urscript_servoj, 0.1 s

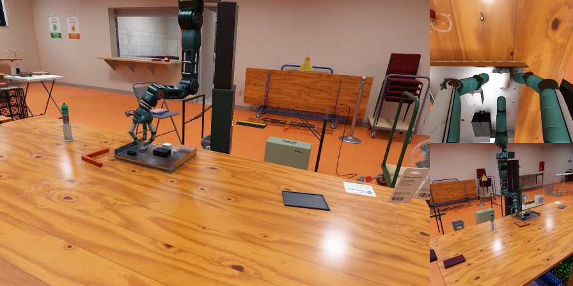R joints -66 -5 101 -16 -60 -155, 240 296 48, 0 0 -100, -71 -70 0, 52, tips 0 -34 153, 30 17 153, -30 17 152. Torso joints 753. Base. Camera -261 1491 494, 11 -93 -34, -99 -14 5
servoj([-1.1529, -0.0842, 1.7689, -0.2784, -1.0402, -2.7067])
rq_move(165)
set_thumb([0.000, -0.034, 0.153])
set_index([0.030, 0.017, 0.153])
set_middle([-0.030, 0.017, 0.152])
set_torso([0.753])
set_base([0.000, 0.000, 0.0000])

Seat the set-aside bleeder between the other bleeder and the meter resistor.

servoj([-1.1490, -0.0844, 1.8415, -0.2650, -1.1101, -2.7329])
set_middle([-0.029, 0.017, 0.152])
set_base([0.000, 0.000, -0.0003])
